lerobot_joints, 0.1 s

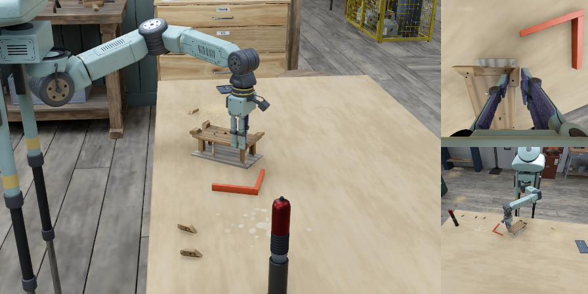R joints -31 108 97 83 71 87 -15, 791 -105 90, -2 1 -100, -57 -82 0, 25. Torso joints 586. Base. Camera 621 -1646 760, 6 91 -41, 100 -7 0
{"j1.pos": -31.0, "j2.pos": 107.9, "j3.pos": 97.0, "j4.pos": 82.9, "j5.pos": 70.9, "j6.pos": 86.7, "j7.pos": -15.4, "grip.pos": 21, "t1.pos": 586.3, "forward.pos": 0.0, "left.pos": 0.0, "turn_left.pos": 0.0}

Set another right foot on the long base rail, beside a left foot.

{"j1.pos": -31.0, "j2.pos": 108.0, "j3.pos": 97.0, "j4.pos": 82.9, "j5.pos": 70.9, "j6.pos": 86.7, "j7.pos": -15.4, "grip.pos": 21, "t1.pos": 586.4, "forward.pos": 0.0, "left.pos": 0.0, "turn_left.pos": 0.0}
